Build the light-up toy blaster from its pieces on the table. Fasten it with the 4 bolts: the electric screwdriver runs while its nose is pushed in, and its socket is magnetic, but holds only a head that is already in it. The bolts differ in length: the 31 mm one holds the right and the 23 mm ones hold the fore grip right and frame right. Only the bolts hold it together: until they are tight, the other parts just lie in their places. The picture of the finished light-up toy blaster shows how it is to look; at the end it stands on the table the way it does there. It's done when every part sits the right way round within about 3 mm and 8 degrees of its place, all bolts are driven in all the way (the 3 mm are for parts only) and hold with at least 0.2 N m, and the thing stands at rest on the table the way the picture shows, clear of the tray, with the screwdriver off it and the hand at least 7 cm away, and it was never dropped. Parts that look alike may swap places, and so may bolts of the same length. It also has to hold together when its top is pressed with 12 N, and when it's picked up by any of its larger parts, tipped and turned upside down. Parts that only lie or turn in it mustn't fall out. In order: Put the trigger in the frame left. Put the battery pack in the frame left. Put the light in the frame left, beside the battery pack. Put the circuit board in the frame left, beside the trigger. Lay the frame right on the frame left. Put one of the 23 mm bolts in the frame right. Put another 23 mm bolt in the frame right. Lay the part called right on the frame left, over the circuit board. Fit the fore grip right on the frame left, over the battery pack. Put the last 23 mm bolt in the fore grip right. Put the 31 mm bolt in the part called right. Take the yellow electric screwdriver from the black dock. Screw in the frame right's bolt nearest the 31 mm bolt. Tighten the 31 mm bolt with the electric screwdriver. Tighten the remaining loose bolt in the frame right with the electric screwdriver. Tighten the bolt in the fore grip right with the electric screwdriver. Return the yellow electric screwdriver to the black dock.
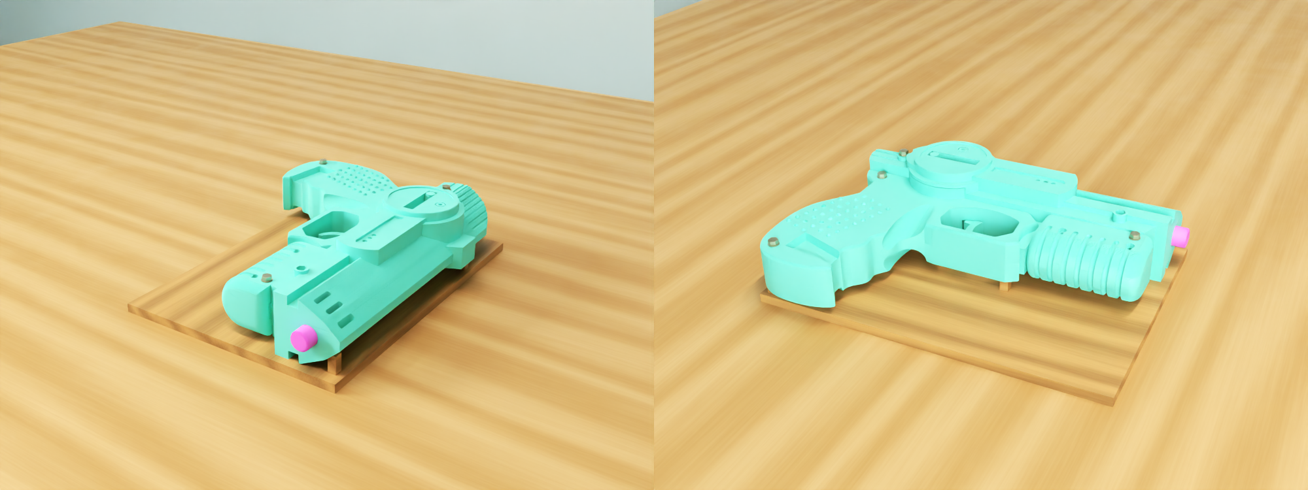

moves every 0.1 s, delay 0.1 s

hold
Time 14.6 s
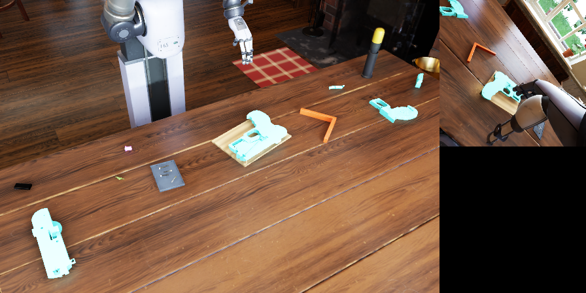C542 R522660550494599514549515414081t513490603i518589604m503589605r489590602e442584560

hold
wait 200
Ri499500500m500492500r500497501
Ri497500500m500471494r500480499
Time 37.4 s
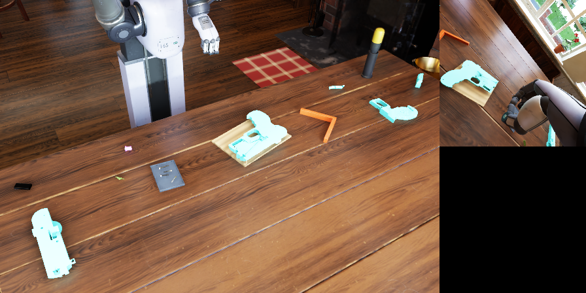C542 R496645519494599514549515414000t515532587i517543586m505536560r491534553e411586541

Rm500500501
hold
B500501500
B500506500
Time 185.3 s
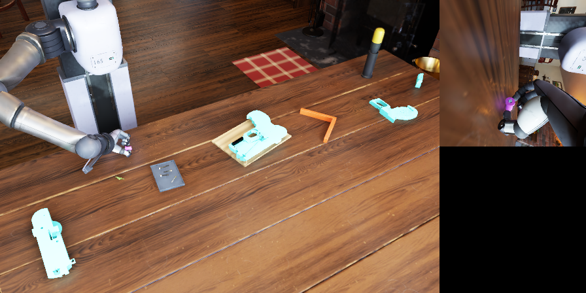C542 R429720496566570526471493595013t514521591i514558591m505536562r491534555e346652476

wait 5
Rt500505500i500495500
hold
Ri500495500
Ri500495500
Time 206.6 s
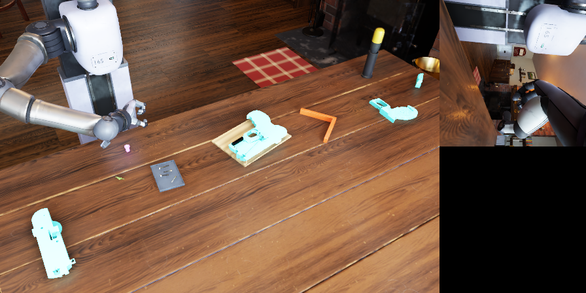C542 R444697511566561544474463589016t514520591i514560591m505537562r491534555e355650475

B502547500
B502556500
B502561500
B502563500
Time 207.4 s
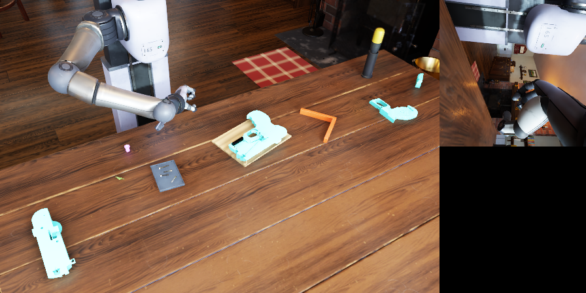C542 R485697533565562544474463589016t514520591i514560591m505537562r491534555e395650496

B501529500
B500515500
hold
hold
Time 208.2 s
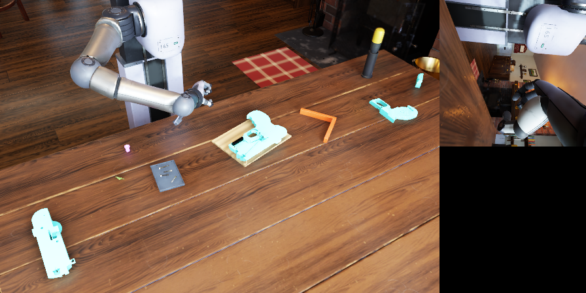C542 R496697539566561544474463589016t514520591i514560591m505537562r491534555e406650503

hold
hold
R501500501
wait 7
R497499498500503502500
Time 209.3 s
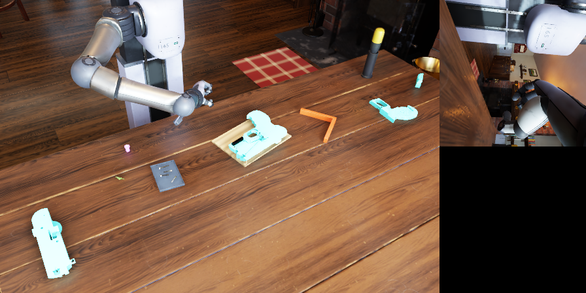C542 R496697539566561544474463589016t514520591i514560591m505537562r491534555e406651503

R493499495499506505500
R487498492499510508500
R483498490498513510500
R481497487499515511500
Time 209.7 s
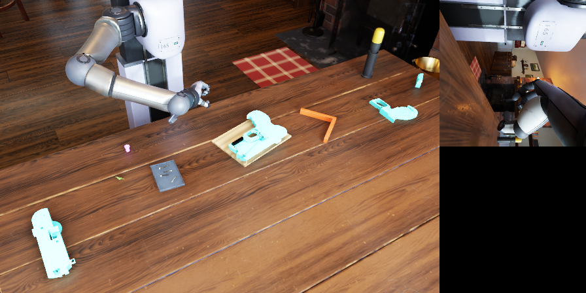C542 R493697537565566538484463591016t514520591i514560591m505537562r491534555e403649503

R480497486499517513500
R479498485500517514500
R478498485500517514500
R478499484501517514500
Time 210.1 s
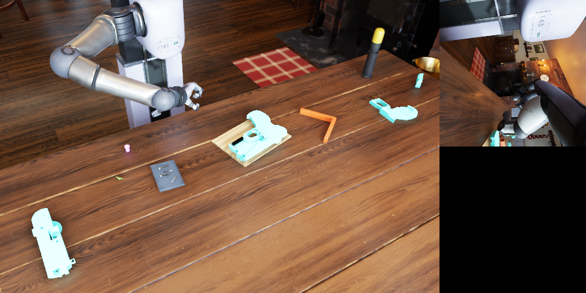C542 R485697531560576525509463592016t514520591i514560591m505537562r491534555e392644506

R478498483501518514500
R477499483502518514500
R477499482503517513500
R477500482504517513500
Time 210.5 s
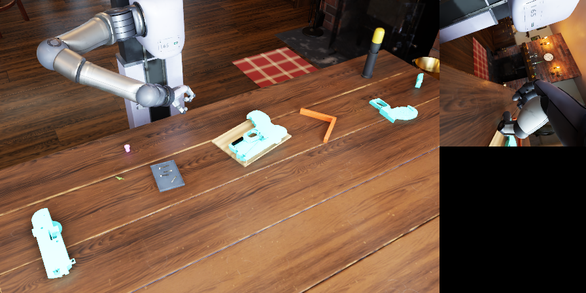C542 R477697524550585514535465587016t514520591i514560591m505537562r491534555e382641511

R478500483505517513500
R478500483505518513500
R478501483506518513500
R477501482507518512500
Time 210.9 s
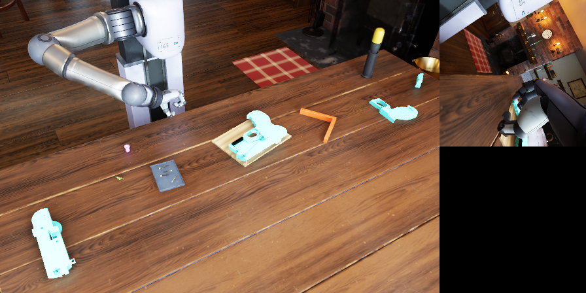C542 R468697517539592509558468574016t514520591i514560591m505537562r491534555e374640516

R477501482507517512500
R477501482508517512500
R476501483509517511500
R476501482509517511500
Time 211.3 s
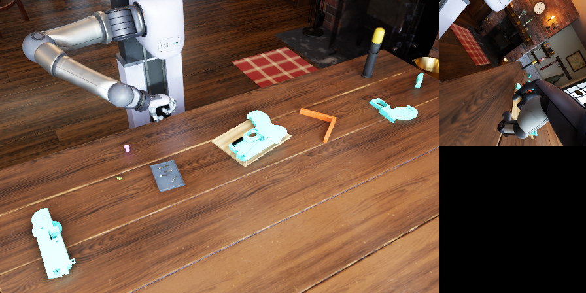C542 R459698511527596511577471557016t514520591i514560591m505537562r491534555e368641521

R476501482510517510500
R477501482510518510500
R477501481511518509500
R477501481511518508500
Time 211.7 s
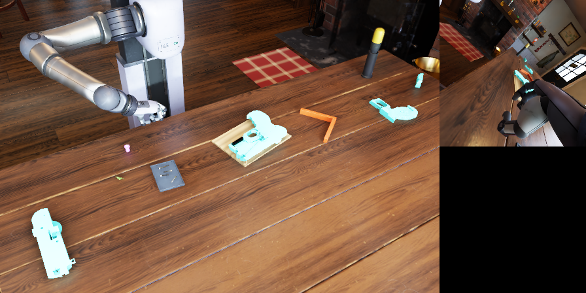C542 R450698504519596518591476535016t514520591i514560591m505537562r491534555e364643526

R477502481511517507500
R477503481512517507500
R477503481513517506500
R476503481513518505500
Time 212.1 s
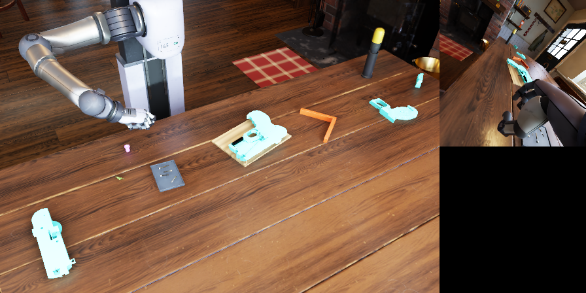C542 R442699498516595529597481511016t514520591i514560591m505537562r491534555e361646529

R476503481513518505500
R475503481513517504500
R475502481513517503500
R475502481513517502500
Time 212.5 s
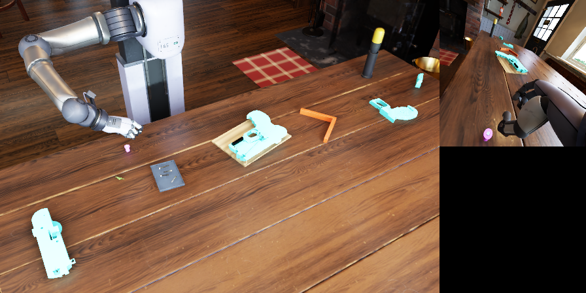C542 R433700491518590540598486487016t514520591i514560591m505537562r491534555e359647531

R475503481513517502500
R476505482513517502500
R479507483513516502500
R482513487510513501500
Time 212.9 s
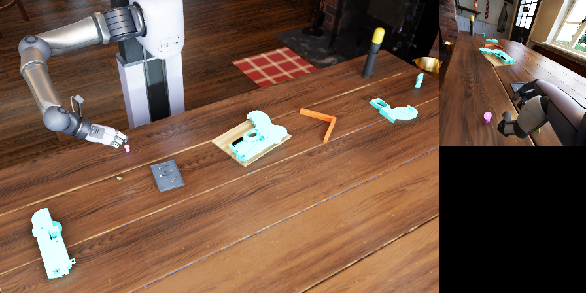C542 R424701484526583550593492464016t514520591i514560591m505537562r491534555e359648532

R486518490507510501500
R491521494504506501500
R496520497
R500514500
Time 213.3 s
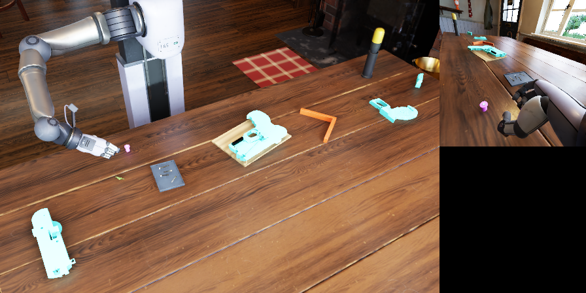C542 R420707481531578554588497453016t514520591i514560591m505537562r491534555e360648531

hold
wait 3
R500499500
hold
hold
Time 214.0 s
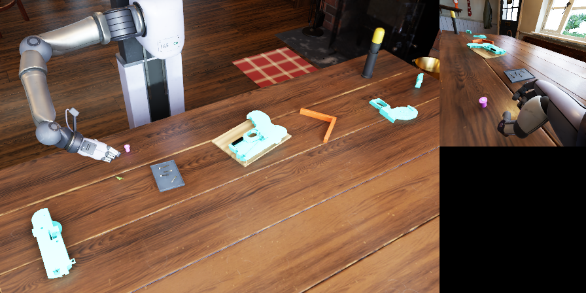C542 R420710481531578554588497453016t514520591i514560591m505537562r491534555e361647529

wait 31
R501499501
R504501506
R509503513
R514506521
R517508526
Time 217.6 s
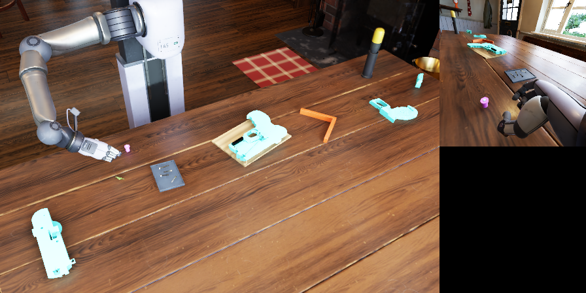C542 R421711483531578554588497453016t514520591i514560591m505537562r491534555e360648530

R517510527
R515511524
R511511518
R508512512500500501500
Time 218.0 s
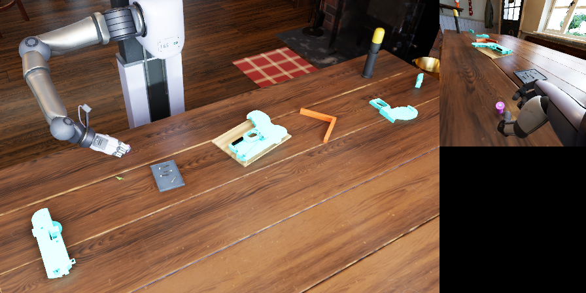C542 R426714491531578554588497453016t514520591i514560591m505537562r491534555e357651535

R505511506
R503510502
R501507501
R501506500
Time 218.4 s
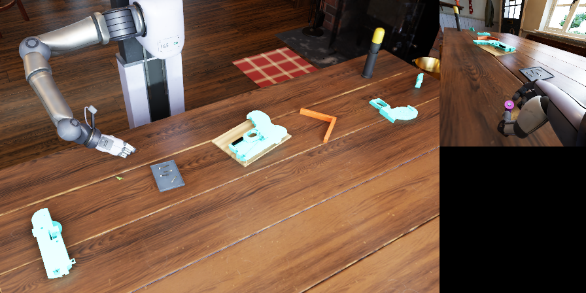C542 R428718494531579554588498453016t514520591i514560591m505537562r491534555e358650534

hold
hold
hold
hold
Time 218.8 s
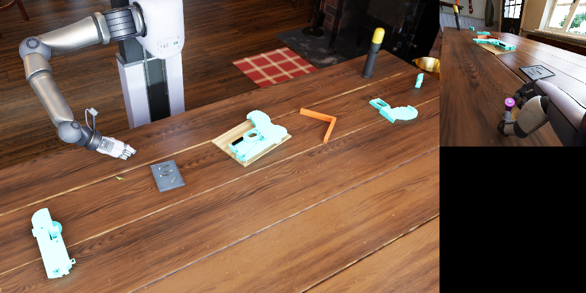C542 R428720494531579554588498453016t514520591i514560591m505537562r491534555e358650533

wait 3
Rt500501500i500499500
Rt500505500i500495501
hold
Ri500495500
Ri501494500
Ri501494500
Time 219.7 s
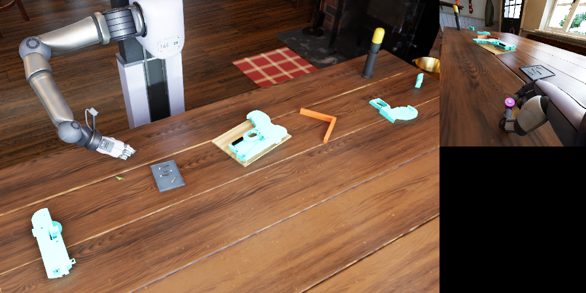C542 R428720494531579554588498453009t514524591i515554592m505537562r491534555e358650533

Rt501502500i501494500
Rt501503500i501494500
Rt500503500i500494500
Rt500500499i500498499
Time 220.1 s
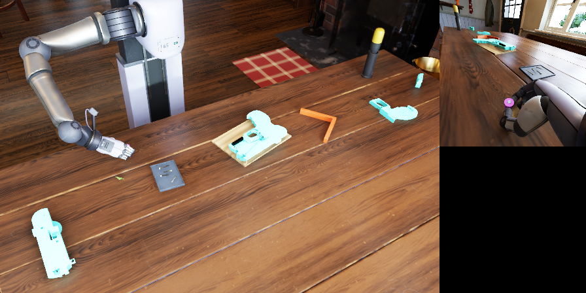C542 R428720494531579554588498453004t515526591i516547593m505537562r491534555e358650533

Rt500502498i501497497m500500498r500500498
Rm500500497
Rt500505498i500496498r500500498
Rm500500497r500500498
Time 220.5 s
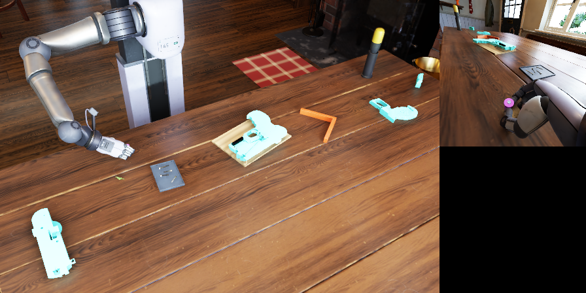C542 R428720494531579554588498453003t515526590i516547592m505537560r491534554e358650533

Rr500500498
Ri501496498m500500497r500500498
Rt501504499r500500498
Rr500501498
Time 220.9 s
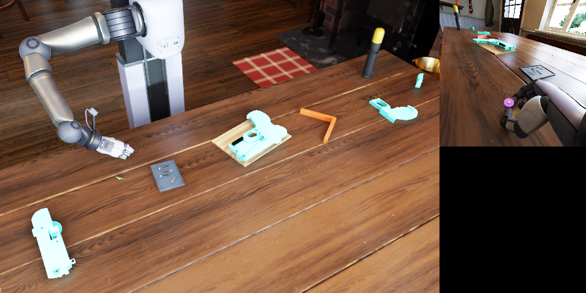C542 R428720494531579554588498453003t514526590i516546592m506537557r491534551e358650533

hold
hold
hold
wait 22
R500495501
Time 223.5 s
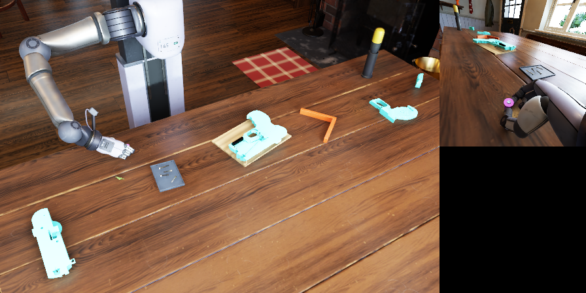C542 R428720494531579554588498453003t515526591i516546592m506537556r491535550e358650533

R500485502
R502471502
R506458501498501501500
R514454500494502503500
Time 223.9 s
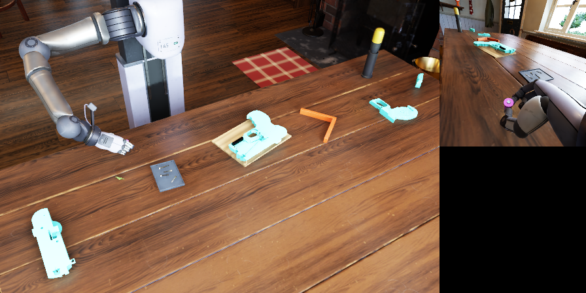C542 R428714495531579553588498453003t515526591i516546592m506537556r491535550e357651536

R526460497489503506500
R536471495484504508500
R542483494482506510500
R544492495481506510500
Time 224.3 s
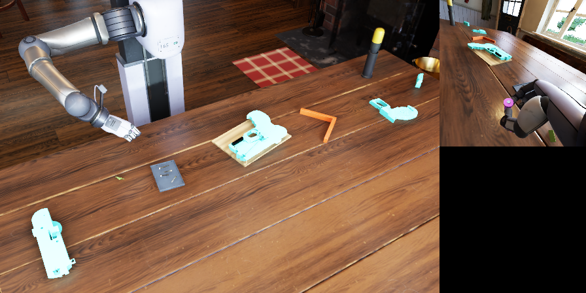C542 R437701493526588540586497450003t515526591i516546592m506537556r491535550e355652539

R545496495481506510500
R546497495481506510500
R547498494481506510500
R547499494481506511500
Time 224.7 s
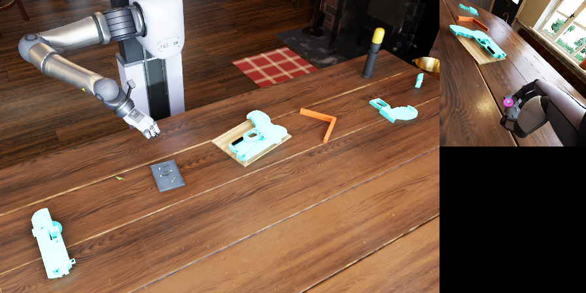C542 R453700489516597517583496444003t515526591i516546592m506537556r491535550e360646530

R547499494481506512500e543476460
R547498494481506512500
R547498494481506512500
R546498495481506512500
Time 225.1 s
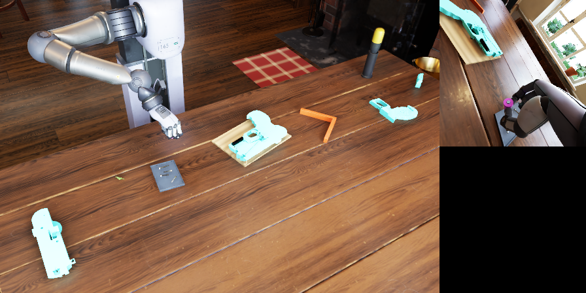C542 R469700486501600494580495440002t515526591i516546592m506537556r491535550e375637516

R546498495482506512500
R546498495482506513500
R546499494482506513500
R546500494483506514500e578495492
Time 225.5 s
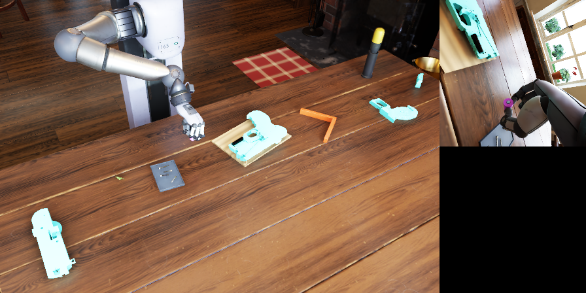C542 R484700483485595473576494435002t515527591i516546592m506537556r491535550e399631506

R546501495483506514500
R546501495484506515500
R546501496483506515500
R545502496484506515500
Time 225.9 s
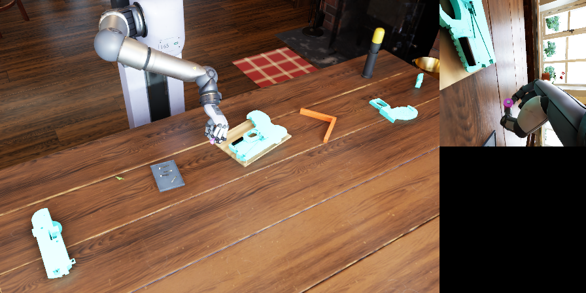C542 R499700479466583457572494431002t515527591i516546592m506537556r491535550e427629504

R544504496485505514500
R540508496487504513500e558524525
R531514497489503510500
R521518497492503507500
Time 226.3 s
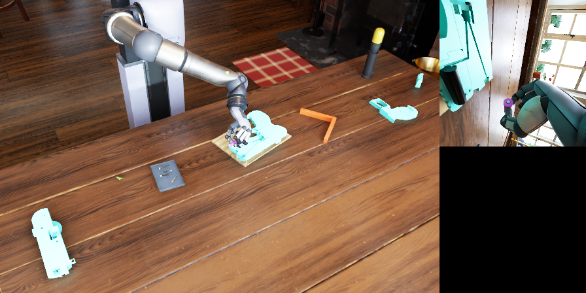C542 R514702477449567446568493427002t515527591i516546592m506537556r491535550e452634512

R510520498
R503517499
R500511500
R499504501500499500500
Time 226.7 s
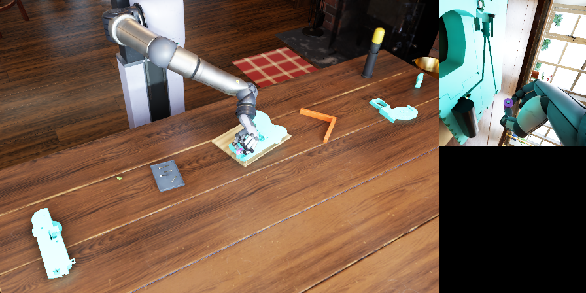C542 R518708476445562444567493426002t515527591i516546592m506537556r491535550e461642517

hold
hold
hold
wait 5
Ri500497499
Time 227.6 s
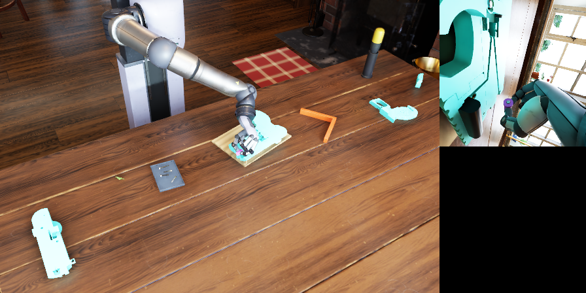C542 R517709476446562444568493427002t515527591i516546592m506537556r491535550e461642517

hold
hold
hold
hold
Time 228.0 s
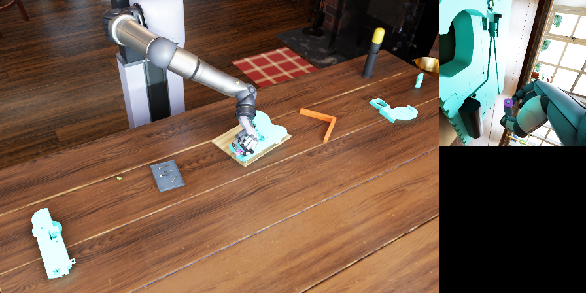C542 R517709476446562444568493427002t515527591i515546592m506537556r491535550e461642517

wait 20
R502499501500500499500
R504499502501500498500
R506498503501501497500
R505498503
R504498503500500498500
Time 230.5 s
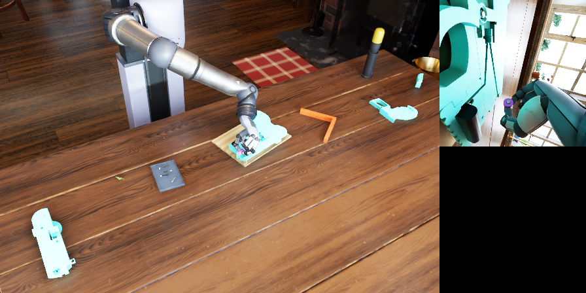C542 R519709477447564445567492426002t515527591i515546592m506537556r491535550e461643518

hold
hold
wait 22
Ri501496498
hold
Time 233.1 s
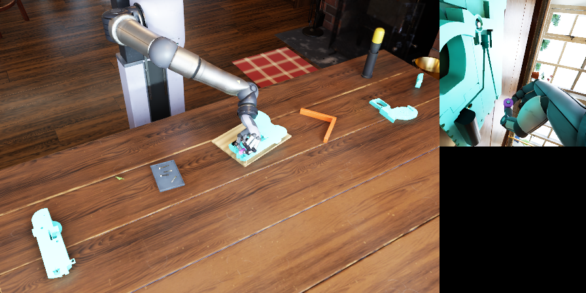C542 R520709477448565445567491426002t515527591i515546592m506537556r491535550e461643518

hold
hold
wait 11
R499501501500499500500
R499503501500498500500
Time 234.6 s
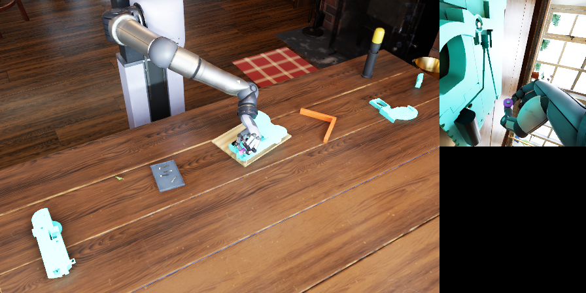C542 R520709477448565445567491426002t515527591i516546592m506537556r491535550e461643518

R499505500500497500500
R499506500
R499506500
R500505501
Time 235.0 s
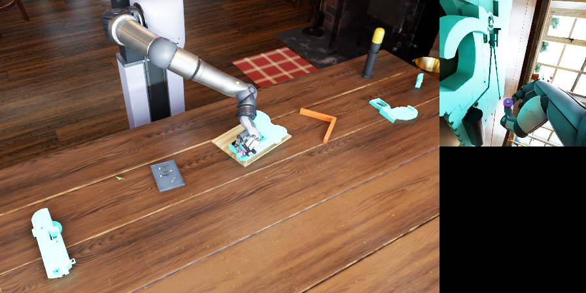C542 R520710477449565443569491428002t515527591i516546592m506537556r491535550e461643517

R500504501
R500503501
R501502502
hold
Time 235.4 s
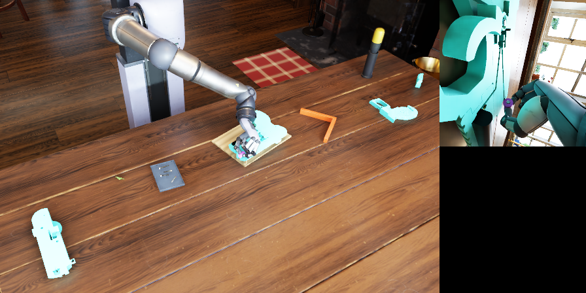C542 R520712477449565443569491428002t515527591i516546592m506537556r491535550e461644518

R501500503
R501500502
R501500502
R501501502
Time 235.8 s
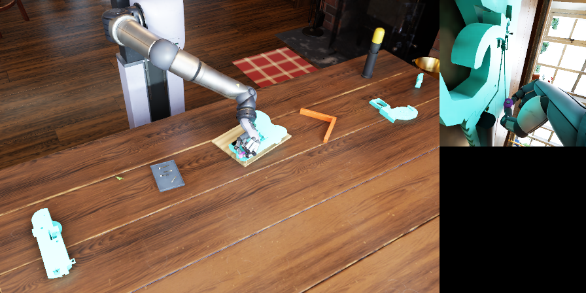C542 R520713477449565443569491428002t515527591i516546592m506537556r491535550e462644518

R500501501
R499501501
R499501500
R499501500
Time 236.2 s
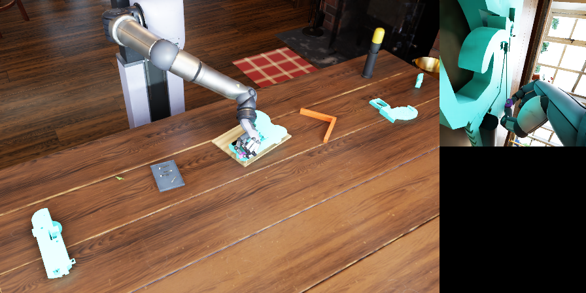C542 R520713478449565443569491428002t515527591i516546592m506537556r491535550e462645518

hold
hold
hold
hold
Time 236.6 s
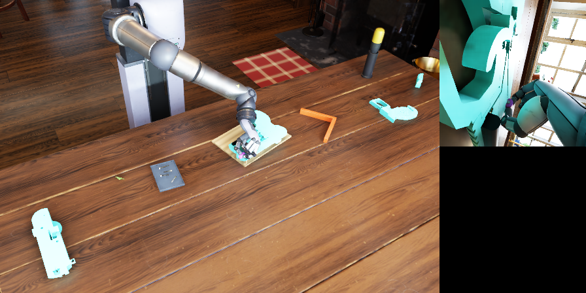C542 R520713477449565443569491428002t515527591i516546592m506537556r491535550e462645518

hold
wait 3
Rt500502499i500498498
Rt500501500i500499500
Rt500499500i500501500
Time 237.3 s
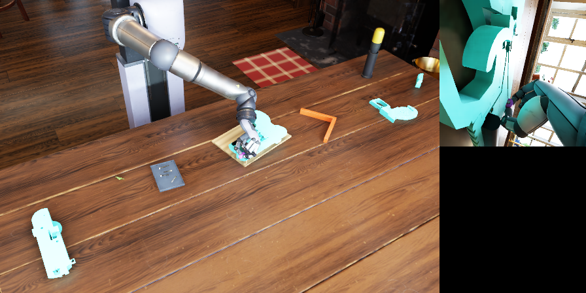C542 R520714477449565443569491428002t515527590i516546592m506537556r491535550e462645518

Rt500497500i500502500
Rt500496501i500503500
Rt500495501i500505500
Rt500493501i499508500m500500503r500499503
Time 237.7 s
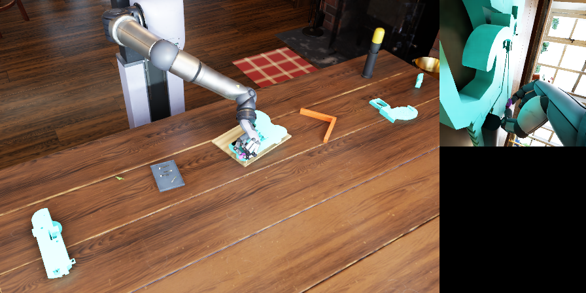C542 R520714477449565443569491428006t514524590i516549592m506537556r491535550e462645518

Rt500495500i499506499m500500505r500499504
Rr500499504
Rm500500503r500500503
hold
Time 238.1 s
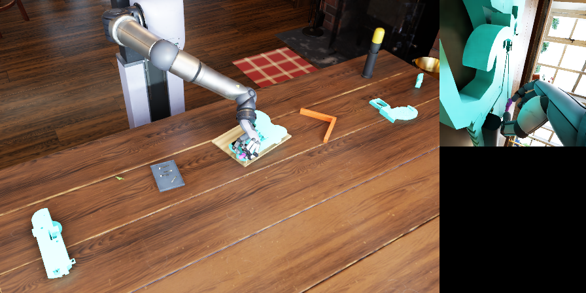C542 R520714477449565443569491428015t514519591i515556591m506537561r491534554e462645518

hold
Rt501500500m500500501
hold
Rt501501500
hold
hold
hold
hold
Rt501501499
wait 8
Rt501500500
hold
hold
hold
hold
hold
hold
hold
R500490500500501499500e496497497
R498481499500502499500
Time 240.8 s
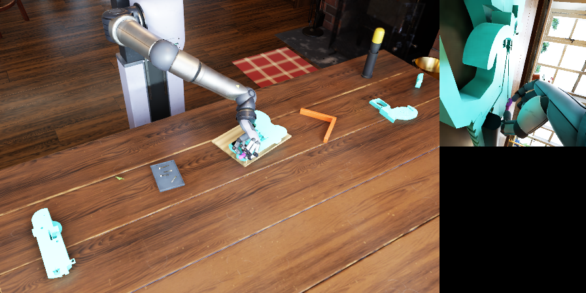C542 R520714477449565443569491428013t514520590i515556591m506537562r491534555e462645518

R493477495500507497500t500501500
R488480490500511494500t500503500
R485486486500515492500
R483491483500517490500
